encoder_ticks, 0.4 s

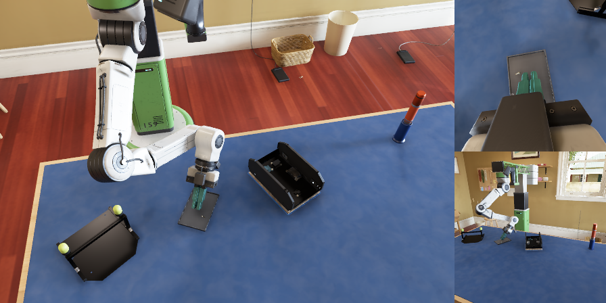R joints 17 63 -143 126 21 -112 160, 625 142 789, 59 -32 -74, -46 -89 1, 6. Torso joints 465. Base. Camera 1297 117 1819, -65 12 -75, 18 98 0
2238,2770,417,3487,2282,777,3864,6,465,0,0,2048

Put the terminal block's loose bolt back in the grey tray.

2247,2753,415,3468,2265,781,3856,21,466,0,0,2048
